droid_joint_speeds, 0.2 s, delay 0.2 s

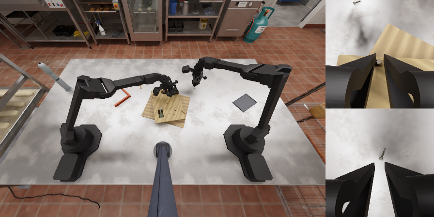R joints 30 28 86 0 65 136, 470 -237 796, 1 1 -100, -96 29 -1, 13. L joints 55 43 64 28 40 -42, 379 -99 818, 7 -63 -77, -99 -15 3, 10. Head 0 60. Camera -93 0 1412, 50 0 -87, 0 -100 0

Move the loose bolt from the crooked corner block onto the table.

[-0.01, -0.04, 0.09, 0.00, -0.06, 0.28, 0.78, -0.01, 0.00, 0.00, 0.00, 0.01, 0.00, 0.68, 0.00, 0.00]
